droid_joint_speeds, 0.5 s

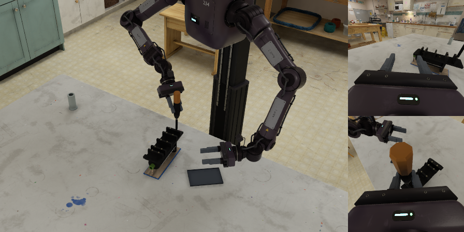R joints 46 34 -88 112 -23 -24 54, 359 120 235, 20 74 -64, 97 -26 0, 28. L joints -3 62 -63 68 55 44 -109, 415 370 167, 81 -58 -8, -58 -81 -5, 60. Torso joints 889. Base. Camera 1302 1258 1332, -50 -62 -61, -78 62 1

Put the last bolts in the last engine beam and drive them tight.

[-0.01, 0.00, -0.01, -0.01, 0.01, 0.00, -0.01, 1.00, 0.00, 0.00, 0.00, 0.00, 0.00, 0.00, 0.00, 0.45, 0.000, 0.000, 0.000, 0.000]
